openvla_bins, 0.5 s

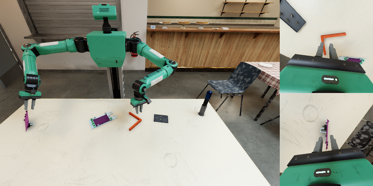R -791 107 910, -21 97 15, -52 2 -85, 26. L -7 132 918, -1 82 57, -85 29 -44, 20. Base. Camera 1510, 1 -83 -56

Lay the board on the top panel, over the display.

74 132 128 107 157 136 61 128 128 128 128 128 128 46 128 128 128
